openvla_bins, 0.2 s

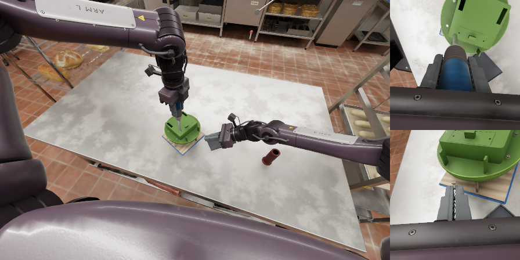R 59 38 681, -85 16 50, 27 -69 67, 2. L -67 -77 562, 0 57 82, 52 -70 49, 34. Base. Head 10 55. Camera 695, 0 -57 -82

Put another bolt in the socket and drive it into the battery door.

110 127 112 157 95 139 0 128 128 128 128 128 128 0 128 128 128 128 128
